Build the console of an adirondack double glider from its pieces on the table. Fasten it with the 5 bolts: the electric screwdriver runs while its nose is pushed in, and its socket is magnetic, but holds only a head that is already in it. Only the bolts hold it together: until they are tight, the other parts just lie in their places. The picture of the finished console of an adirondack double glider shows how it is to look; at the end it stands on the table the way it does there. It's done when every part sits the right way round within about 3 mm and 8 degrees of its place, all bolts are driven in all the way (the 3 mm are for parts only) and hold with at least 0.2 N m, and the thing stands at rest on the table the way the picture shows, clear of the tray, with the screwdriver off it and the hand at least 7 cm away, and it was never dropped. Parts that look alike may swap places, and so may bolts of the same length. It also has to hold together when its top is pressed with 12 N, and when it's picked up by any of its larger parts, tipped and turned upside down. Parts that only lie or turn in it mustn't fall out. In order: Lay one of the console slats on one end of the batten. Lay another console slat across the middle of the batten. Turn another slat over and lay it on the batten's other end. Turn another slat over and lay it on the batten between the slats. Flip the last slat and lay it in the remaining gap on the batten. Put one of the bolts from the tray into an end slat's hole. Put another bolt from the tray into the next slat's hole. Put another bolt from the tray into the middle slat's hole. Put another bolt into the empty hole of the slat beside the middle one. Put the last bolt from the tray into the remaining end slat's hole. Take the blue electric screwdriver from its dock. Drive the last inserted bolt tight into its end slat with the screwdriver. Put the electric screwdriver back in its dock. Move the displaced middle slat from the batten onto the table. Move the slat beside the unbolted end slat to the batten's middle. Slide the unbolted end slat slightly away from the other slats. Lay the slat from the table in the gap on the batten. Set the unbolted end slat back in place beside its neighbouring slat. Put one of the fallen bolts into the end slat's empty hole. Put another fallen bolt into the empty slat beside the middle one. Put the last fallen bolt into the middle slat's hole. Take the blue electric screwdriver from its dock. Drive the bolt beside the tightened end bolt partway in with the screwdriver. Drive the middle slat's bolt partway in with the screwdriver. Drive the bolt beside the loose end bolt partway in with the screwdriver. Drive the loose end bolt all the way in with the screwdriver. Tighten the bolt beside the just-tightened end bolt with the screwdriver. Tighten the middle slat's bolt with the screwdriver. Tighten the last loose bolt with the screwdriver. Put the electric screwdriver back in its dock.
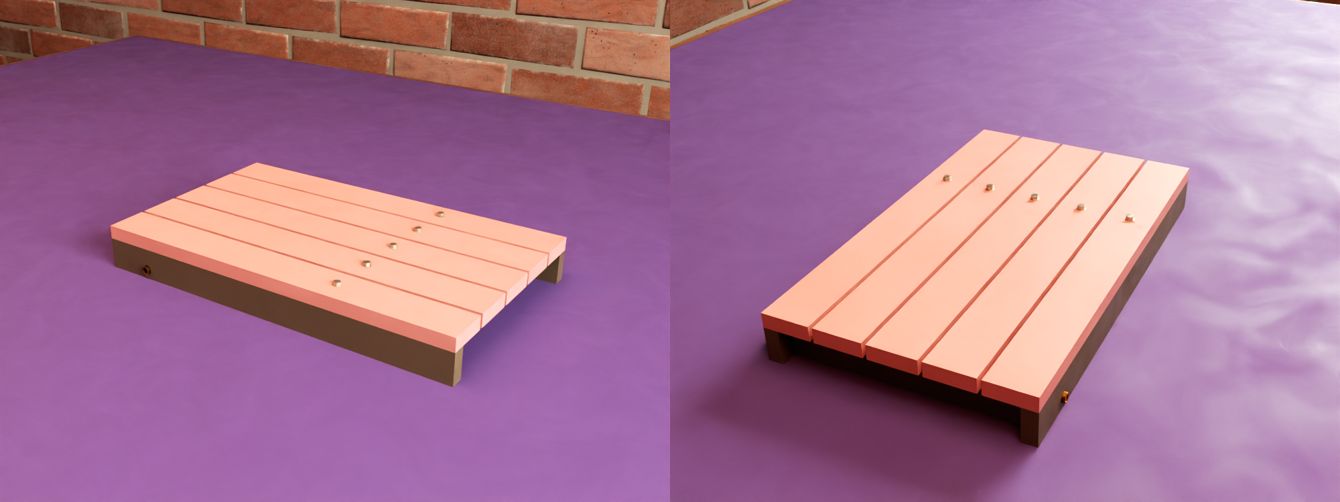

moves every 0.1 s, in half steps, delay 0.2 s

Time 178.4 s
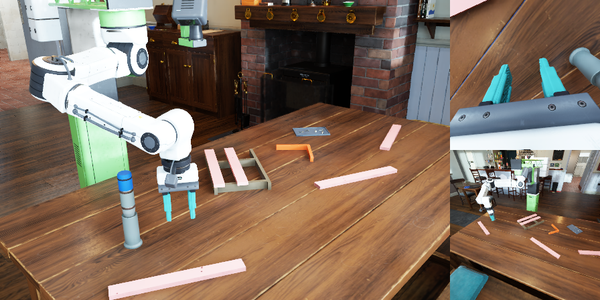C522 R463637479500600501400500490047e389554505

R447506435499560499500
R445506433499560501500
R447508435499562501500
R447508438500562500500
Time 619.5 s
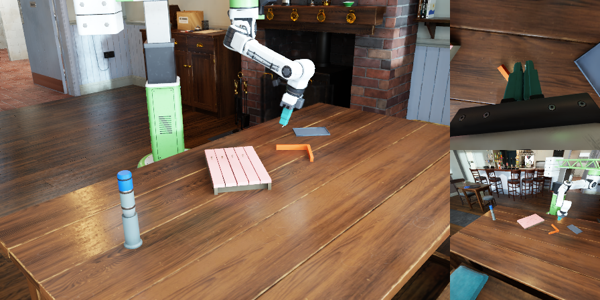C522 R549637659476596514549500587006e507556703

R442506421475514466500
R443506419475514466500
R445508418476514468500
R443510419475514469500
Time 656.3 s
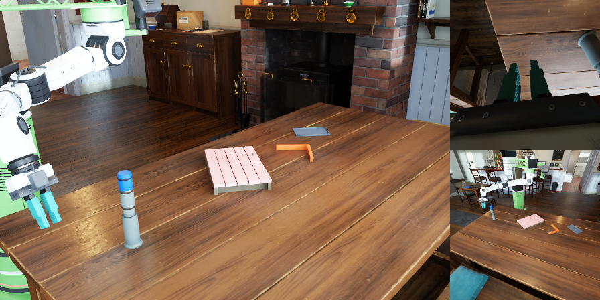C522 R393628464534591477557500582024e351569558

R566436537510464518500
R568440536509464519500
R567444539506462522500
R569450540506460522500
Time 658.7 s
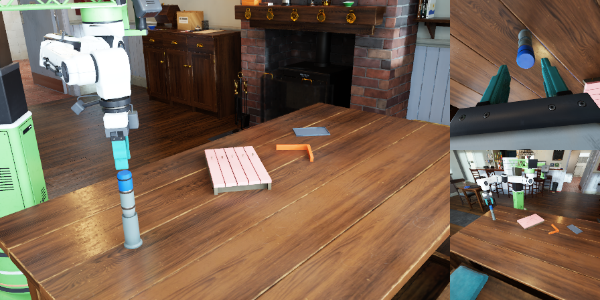C522 R432602485500600500486500599052e381544551

R497532500
R496546498
R497558500
R499562501
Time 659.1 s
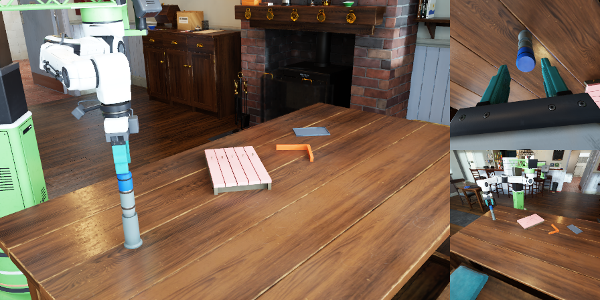C522 R431606485500600500486500599052e380546550

R498564504
R500560503
R499550501
R500538500
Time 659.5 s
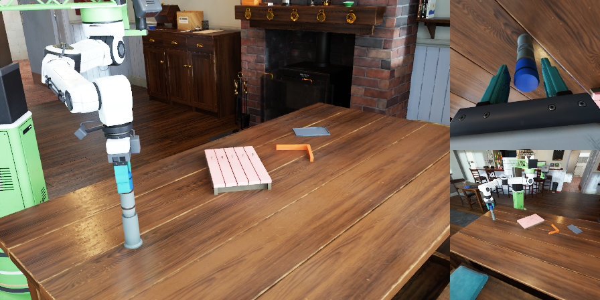C522 R431619486500600500486500599052e380553550

R500524500
R501512501
hold
R500502500
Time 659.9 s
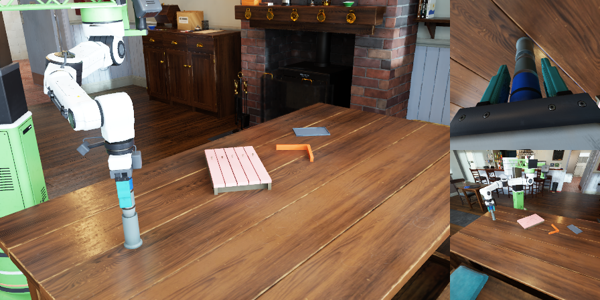C522 R431628486500600500486500599052e380558550

R500500500500500500460
R500500500500500500460
R500498500500500500460
hold
hold
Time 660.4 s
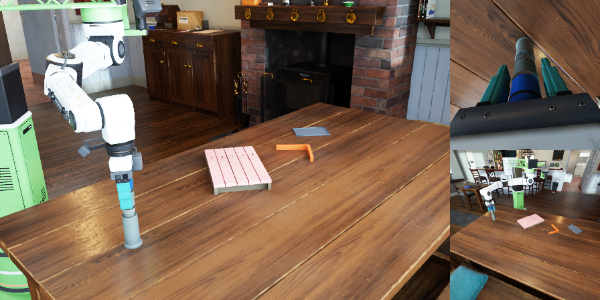C522 R431629486500600500486500599052e380558550

R500500500500500500460
R500500500500500500463
hold
hold
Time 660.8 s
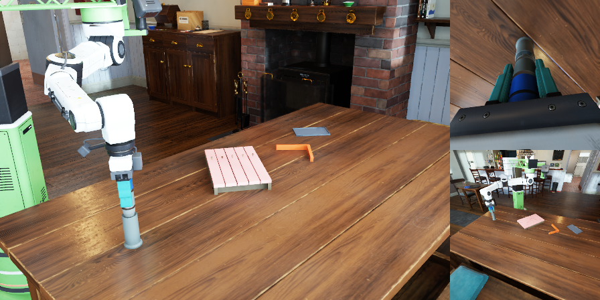C522 R431628486500600500486500599035e381558550

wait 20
R500494500
R499486499
R499470499
R500452500
R500436500
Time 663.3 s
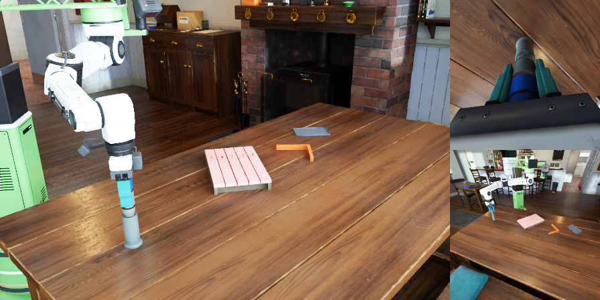C522 R431628486500600500486500599035e380558550

R499424501
R501422501
R504424502
R509430510500496500500
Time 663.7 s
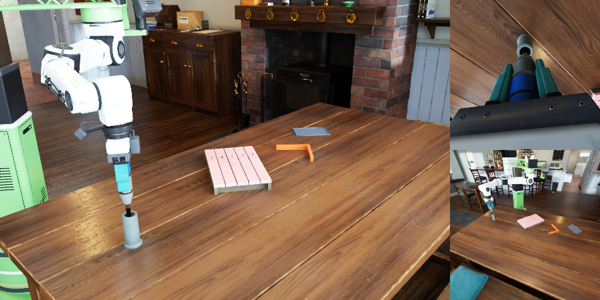C522 R431615486500600500486500599035e379551550

R517438525500490500500
R529452544500484500500
R542464559500478500500
R550474571500474500500
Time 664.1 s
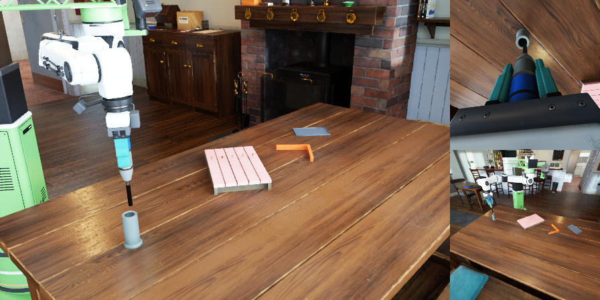C522 R433601488500600500483500599035e379543551

R555482579500472500500
R561486582501470499500
R565486584503468500500
R561488585501468501500
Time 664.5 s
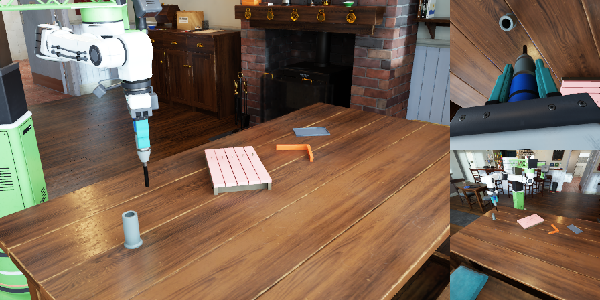C522 R443595503500600499465501594035e376537552

R556488586500470500500
R555490585501470499500
R561494585501468499500
R564494585500468500500
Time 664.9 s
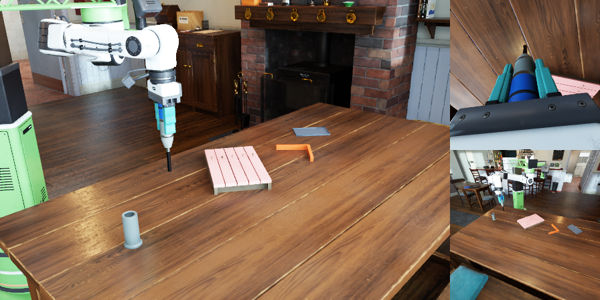C522 R455593521500600500445500583035e379534552

R562492584500470500500
R562492584500470500500
R564494585500470500500
R562496587501468499500
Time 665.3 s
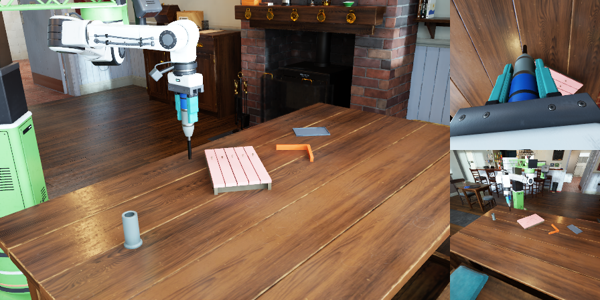C522 R468592539500600500427500568035e387533553

R559498587501468499500e558508504
R559500587500470500500
R561502588500470500500
R559504587500470500500
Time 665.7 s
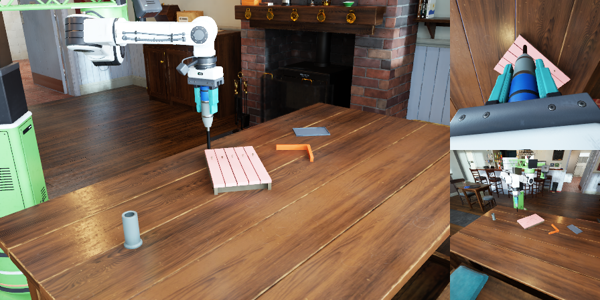C522 R481592558500600500413500549035e399533553

R558506585500470500500
R559506587501468499500
R559504587501468499500
R561506585500470500500
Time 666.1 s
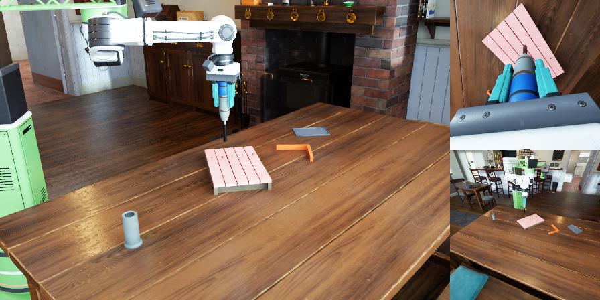C522 R494593577500600500404500529035e414533557

R561508585500470500500
R558514579500470500500
R556518574500472500500
R545526562499478499500
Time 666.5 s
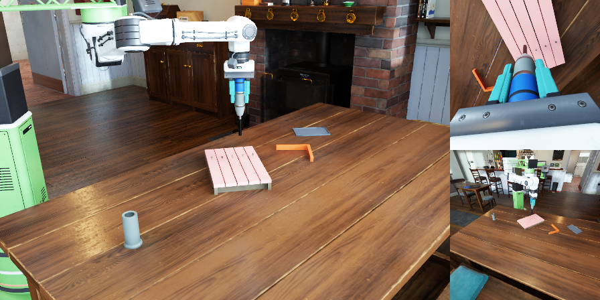C522 R507595595500600500400500506035e431535564

R532534547500484497500
R518546526501490499500
R508558512500494500500
R500558506
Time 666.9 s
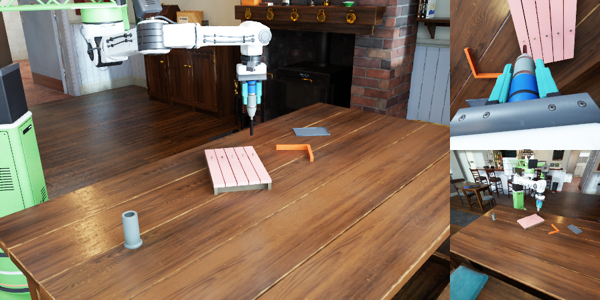C522 R517601609500600500401500489035e443539571

R497548503
R497534500
R497522500
R499510499
